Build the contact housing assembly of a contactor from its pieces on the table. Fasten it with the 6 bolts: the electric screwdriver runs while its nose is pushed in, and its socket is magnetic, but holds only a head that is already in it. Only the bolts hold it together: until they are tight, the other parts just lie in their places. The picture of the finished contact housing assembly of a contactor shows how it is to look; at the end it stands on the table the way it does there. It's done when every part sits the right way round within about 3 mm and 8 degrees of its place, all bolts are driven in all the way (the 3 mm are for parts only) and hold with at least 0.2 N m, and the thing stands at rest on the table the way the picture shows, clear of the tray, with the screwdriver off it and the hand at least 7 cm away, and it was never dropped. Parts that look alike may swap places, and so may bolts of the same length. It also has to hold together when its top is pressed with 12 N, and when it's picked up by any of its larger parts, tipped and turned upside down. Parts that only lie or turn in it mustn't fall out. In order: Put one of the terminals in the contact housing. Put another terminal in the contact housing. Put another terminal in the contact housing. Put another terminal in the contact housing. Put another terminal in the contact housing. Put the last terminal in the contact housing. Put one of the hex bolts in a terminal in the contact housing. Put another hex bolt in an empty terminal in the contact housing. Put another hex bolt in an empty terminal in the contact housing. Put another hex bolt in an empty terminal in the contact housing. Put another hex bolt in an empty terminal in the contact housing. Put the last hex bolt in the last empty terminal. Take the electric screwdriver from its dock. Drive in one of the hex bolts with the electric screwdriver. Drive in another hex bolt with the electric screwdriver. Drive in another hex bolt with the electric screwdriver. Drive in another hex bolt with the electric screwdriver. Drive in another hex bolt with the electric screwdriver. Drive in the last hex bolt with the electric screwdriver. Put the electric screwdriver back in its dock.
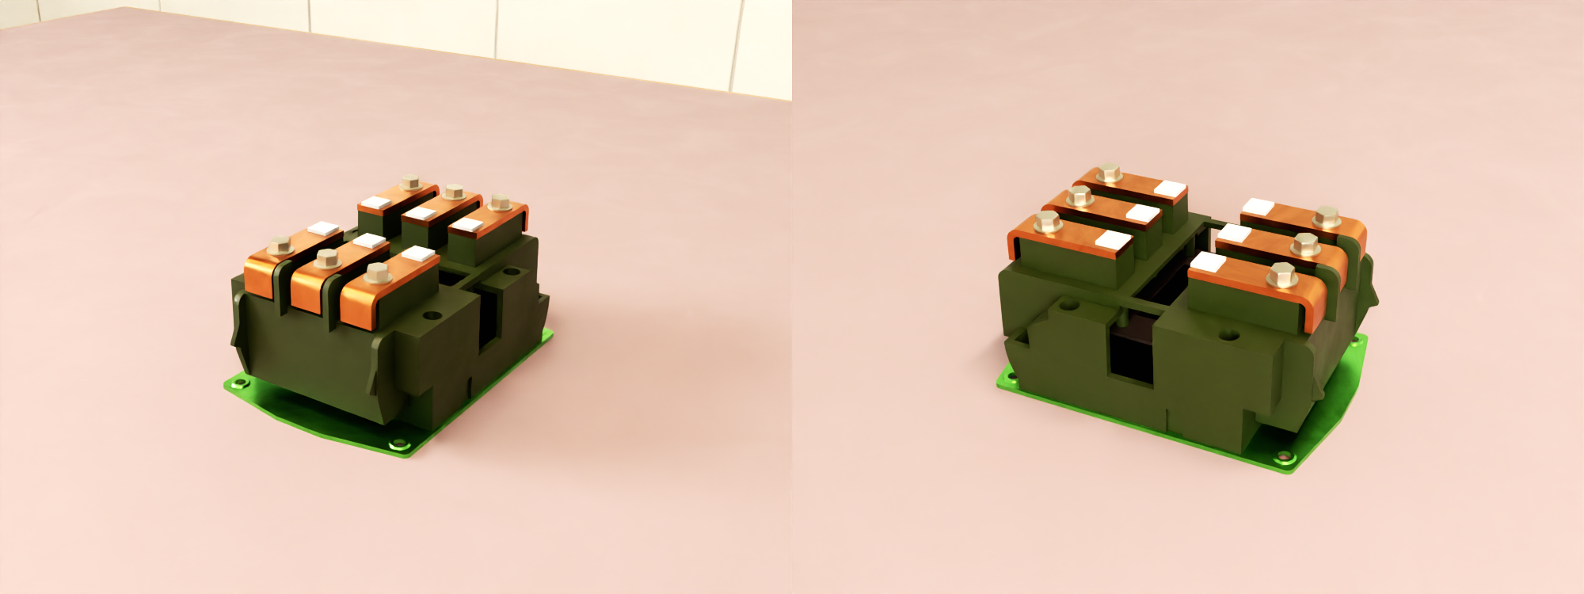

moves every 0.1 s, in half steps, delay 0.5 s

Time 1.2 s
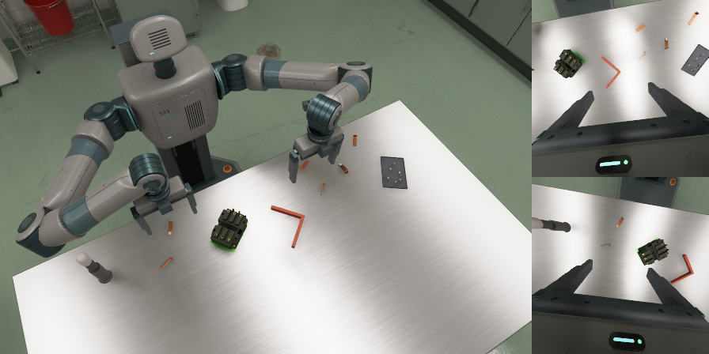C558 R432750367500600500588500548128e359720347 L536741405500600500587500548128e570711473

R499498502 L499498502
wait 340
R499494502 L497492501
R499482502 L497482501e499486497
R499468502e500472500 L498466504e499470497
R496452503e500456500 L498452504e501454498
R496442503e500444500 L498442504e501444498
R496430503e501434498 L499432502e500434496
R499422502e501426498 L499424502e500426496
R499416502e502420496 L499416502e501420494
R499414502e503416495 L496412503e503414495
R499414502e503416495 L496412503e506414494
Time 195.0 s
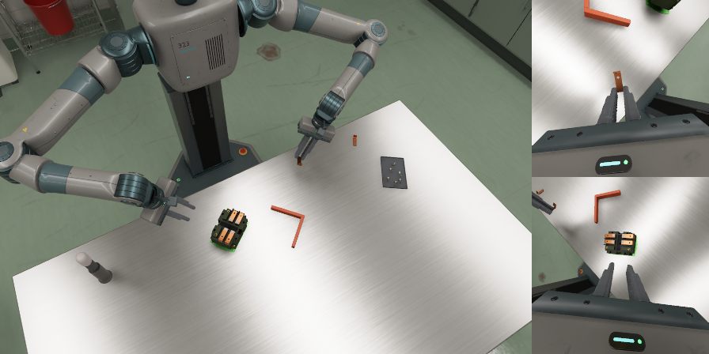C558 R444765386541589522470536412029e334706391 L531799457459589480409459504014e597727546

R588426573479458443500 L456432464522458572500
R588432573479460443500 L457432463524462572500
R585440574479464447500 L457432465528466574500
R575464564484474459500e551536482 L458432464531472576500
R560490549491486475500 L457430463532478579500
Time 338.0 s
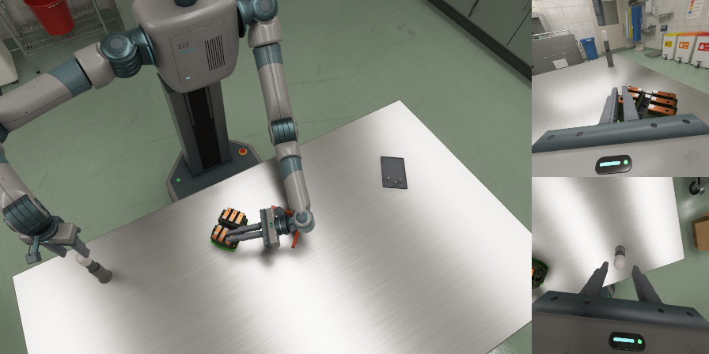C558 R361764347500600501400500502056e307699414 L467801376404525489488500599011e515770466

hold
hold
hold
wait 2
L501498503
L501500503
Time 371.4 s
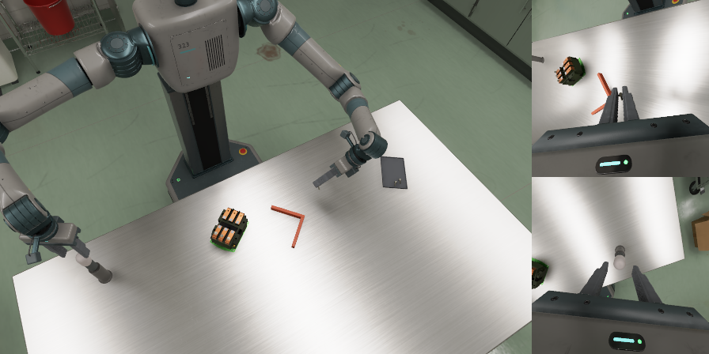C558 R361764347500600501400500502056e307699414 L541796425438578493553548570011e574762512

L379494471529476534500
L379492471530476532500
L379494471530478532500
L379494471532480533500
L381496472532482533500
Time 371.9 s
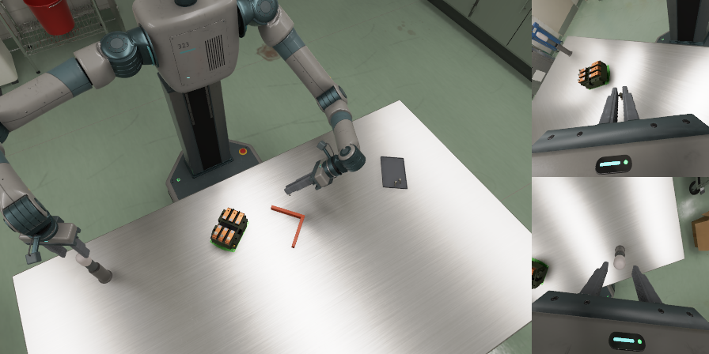C558 R361765347500600501400500502056e307699414 L514795417422562492524542588011e562771505

L381496472535482533500
L382496470533482532500
L394502474530484528500
L422518480522488521500
L454528488513492514500
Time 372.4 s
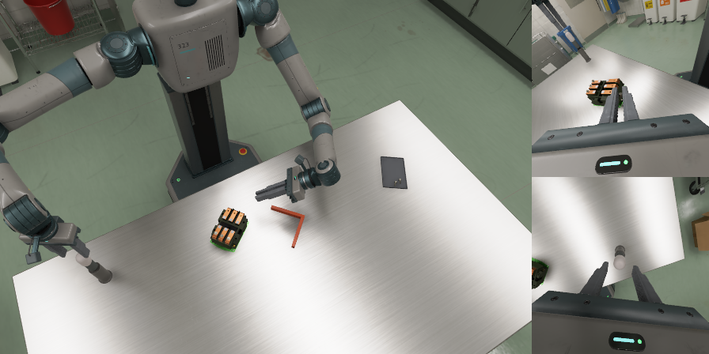C558 R361764347500600501400500502056e307699414 L487794410410543491501522598011e546780499

L481522497
L496510500
hold
hold
L501498503
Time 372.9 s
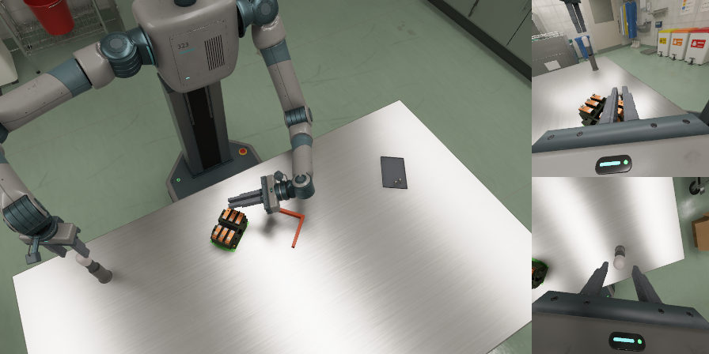C558 R361765347500600501400500502056e307699414 L466796404404526489489500599011e531786496

hold
hold
hold
hold
hold
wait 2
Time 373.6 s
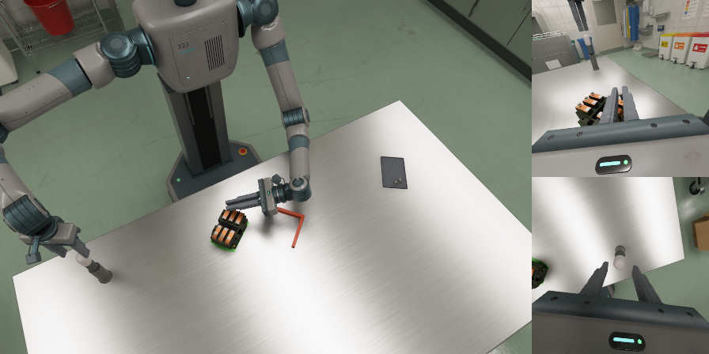C558 R361764347500600501400500502056e307699414 L466798404404526488488500599011e531787496

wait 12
L499500502
L500502500496502500500
L500502500
L500500500496502500500
L500500500
hold
L501502503
hold
hold
hold
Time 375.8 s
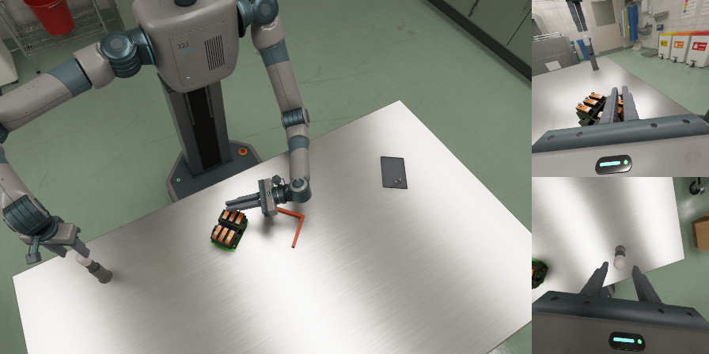C558 R361764347500600501400500502056e307699414 L466798403404526489489502599011e530786496

L501500503
L499500502
L499502502
hold
L502500501
L504498502
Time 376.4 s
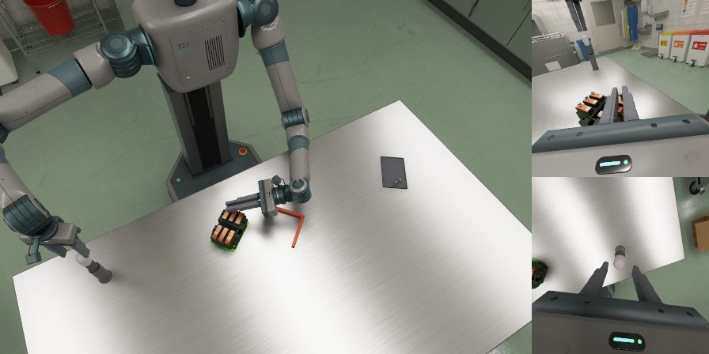C558 R361764347500600501400500502056e307699414 L465799403404526489489502599011e530786496

L503498504
L502500505
hold
hold
L499500502
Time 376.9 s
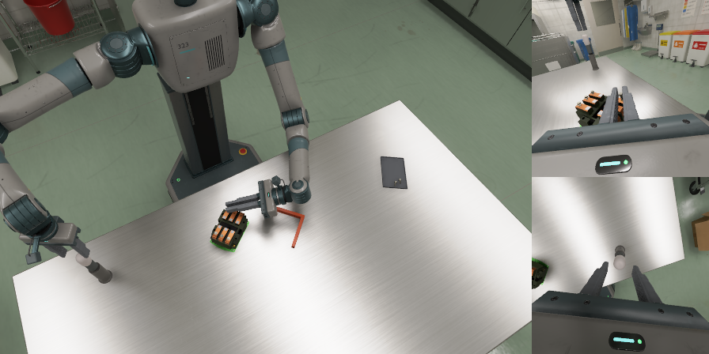C558 R361764347500600501400500502056e307699414 L465800403404526489489502599011e530786496

hold
hold
L500500500
L502500501
hold
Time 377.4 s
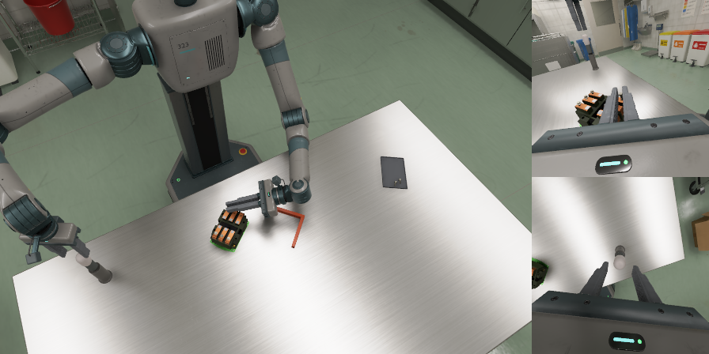C558 R361764347500600501400500502056e307699414 L466800403404526489489502599011e530787496

L503498504
L503500504
L500500504
hold
L501500503
hold
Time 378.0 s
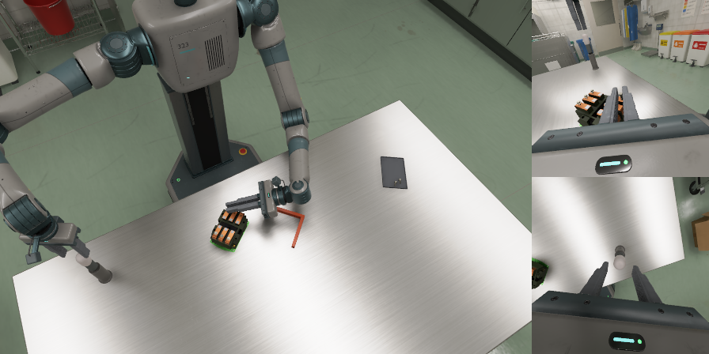C558 R361764347500600501400500502056e307699414 L466800403404526489489502599011e530787496

L501502503
hold
hold
hold
hold
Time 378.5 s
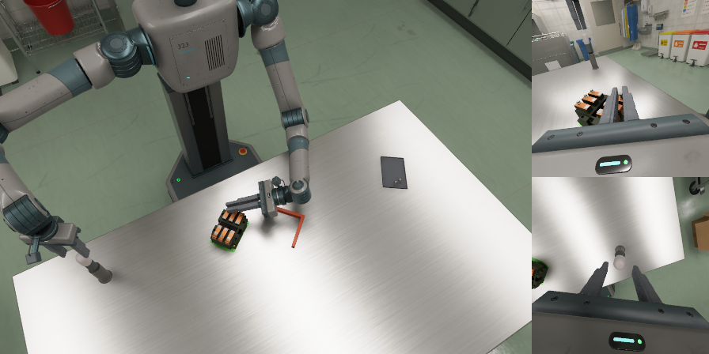C558 R361764347500600501400500502056e307699414 L466801403404526489489502599011e530787496

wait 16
L501500503
hold
hold
L501500503
hold
L501502503
hold
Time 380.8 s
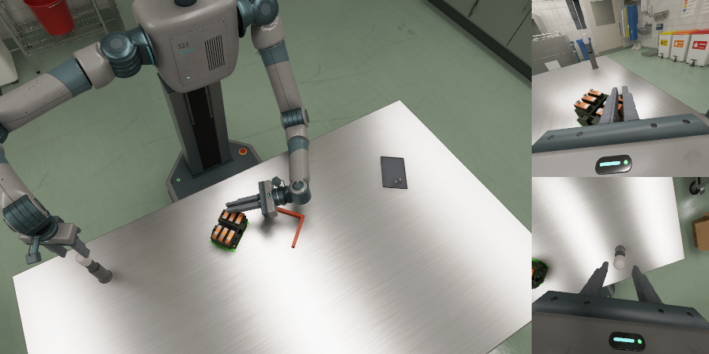C558 R361764347500600501400500502056e307699414 L466801403404526489489502599011e530787496

hold
hold
L501500503
hold
L501502503
hold
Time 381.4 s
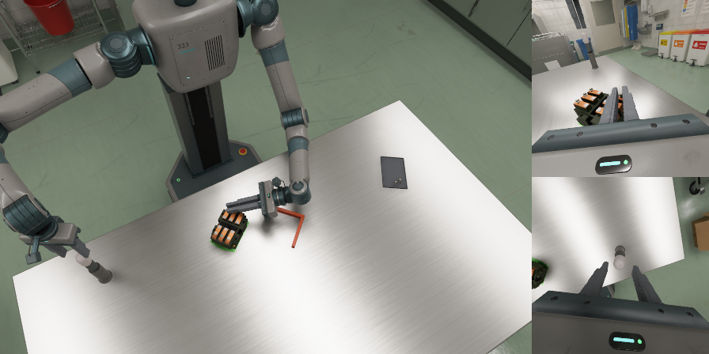C558 R361764347500600501400500502056e307699414 L466802403404526489489502599011e530787496

hold
hold
hold
hold
hold
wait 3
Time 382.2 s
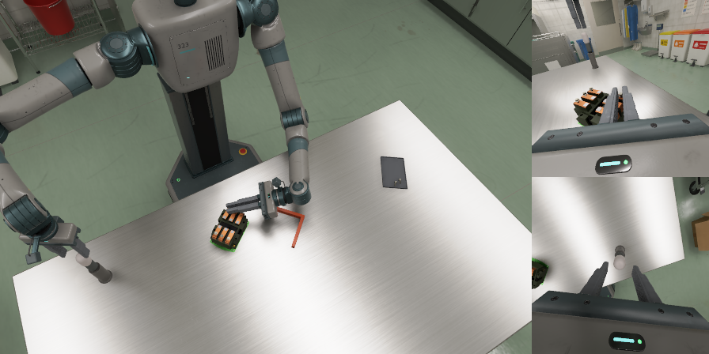C558 R361764347500600501400500502056e307699414 L466802403404525489489502599011e529787496

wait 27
L501500503500500500514
L501498503500500500506
hold
hold
hold
hold
hold
hold
hold
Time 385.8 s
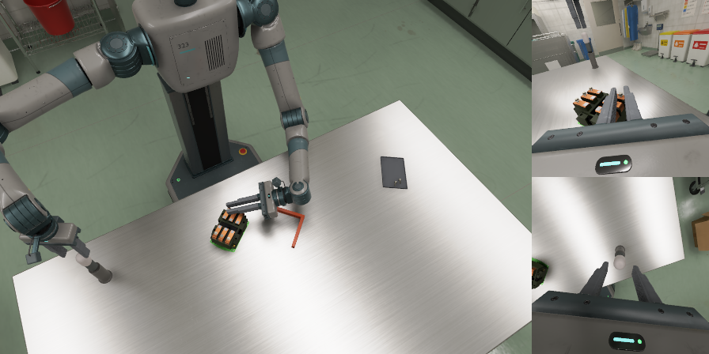C558 R361764347500600501400500502056e307699414 L466802403404525489489502599017e529787496

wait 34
L501496503
L504482505
L513468505499502497500
L532456508496502495500
L551454512491504491500
L580470521484508484500
L601490528477512476500
L619508533472514471500
L624516536472514469500
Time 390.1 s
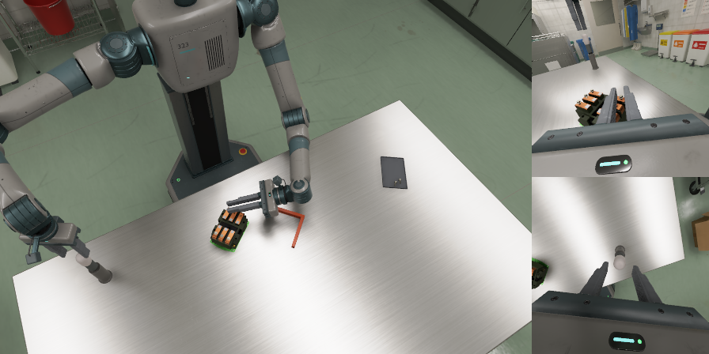C558 R361764347500600501400500502056e307699414 L468798404404527489489503599017e532786496

L624518536472516469500
L624518536472518469500
L625518534472520469500
L627518535473520467500
L628516536473520467500
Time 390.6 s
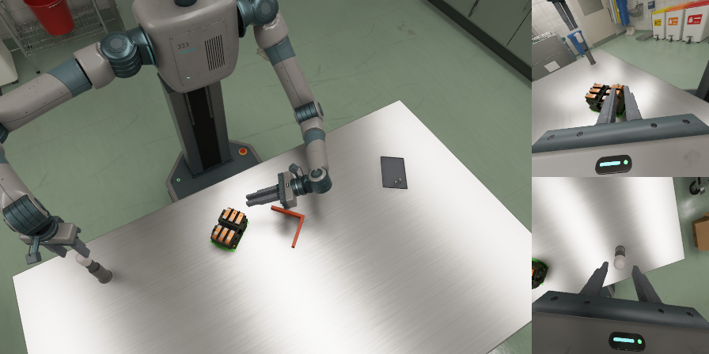C558 R361764347500600501400500502056e307699414 L489796409409541491499520598017e547780500

L628510536474522468503
L627512535476524469500
L627510535477524467496
L628512536479526468500
L630510537479526468500
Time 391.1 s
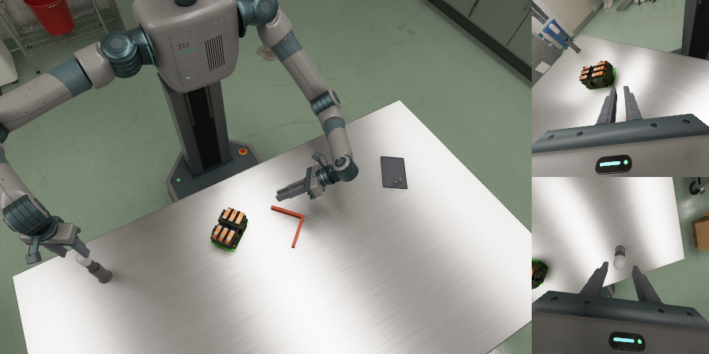C558 R361764347500600501400500502056e307699414 L517800416421561492520539590017e561772506

L630512537481528467500
L631516535481528467500
L630514532483530468500
L631514535483530468500
L630512537486532467500
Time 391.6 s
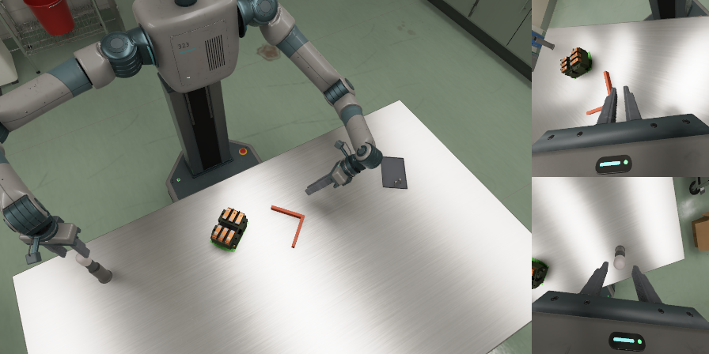C558 R361764347500600501400500502056e307699414 L546803424436577493546546576016e573763512

L630514541488532468500
L631512540488532468500
L631514540490532467500
L628514536490534467500
L627512535492534468500
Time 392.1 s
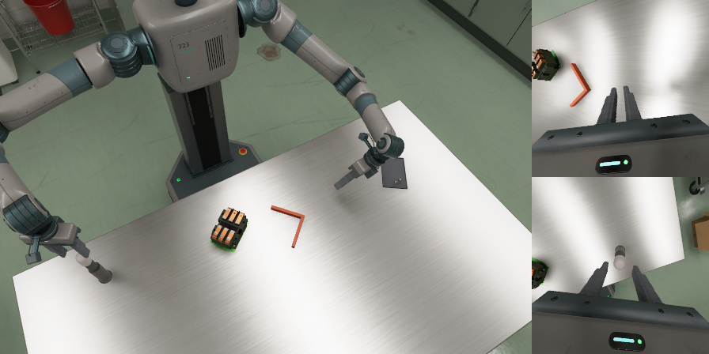C558 R361764347500600501400500502056e307699414 L575807431455589494572540556016e582754517

L628510536495534468500
L632508538495534468500
L633506536495536468500
L627510535497534469500
L598524526497526476500
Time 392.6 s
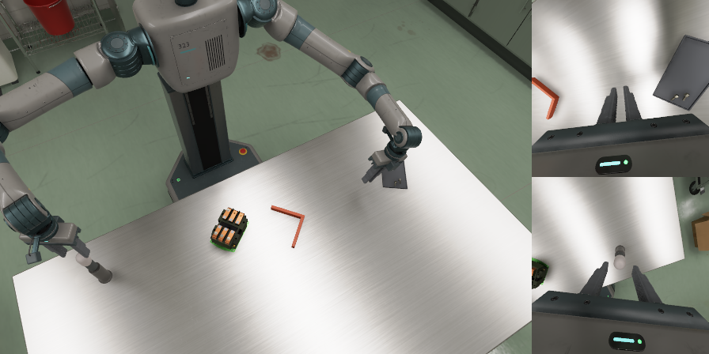C558 R361764347500600501400500502056e307699414 L603810439476597496591524532016e587746520

L561536517498516483500
L529530509499508490500
L510516503
hold
hold
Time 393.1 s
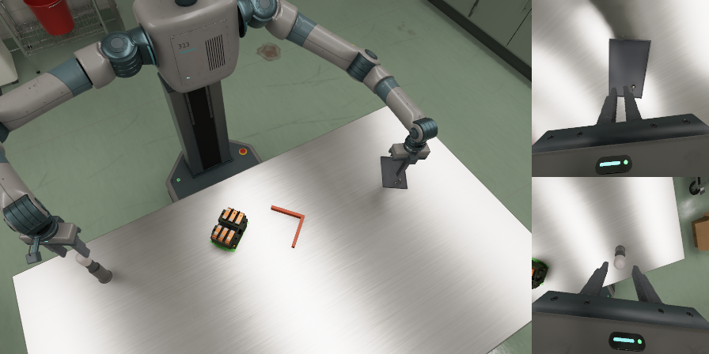C558 R361764347500600501400500502056e307699414 L631813446497600497600504507016e590741522

hold
hold
hold
hold
hold
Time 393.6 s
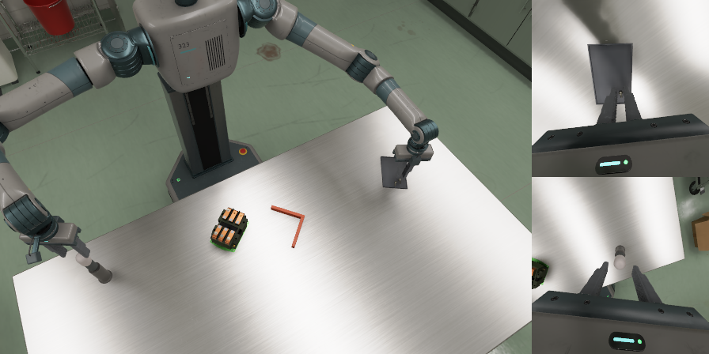C558 R361764347500600501400500502056e307699414 L635817447501600497600499504016e590742522

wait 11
L500504500
L500508500
L500512500
L500514500
L499512502
L501510503
L501508503
L501508503
L499506502
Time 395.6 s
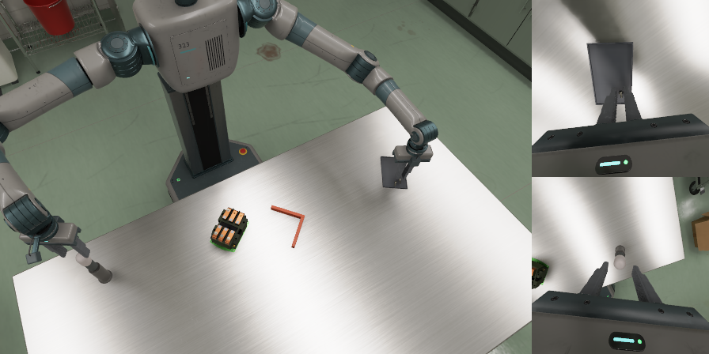C558 R361764347500600501400500502056e307699414 L635818447501600497600499504016e589742521

L499504502
hold
L499500502499500502484
hold
hold
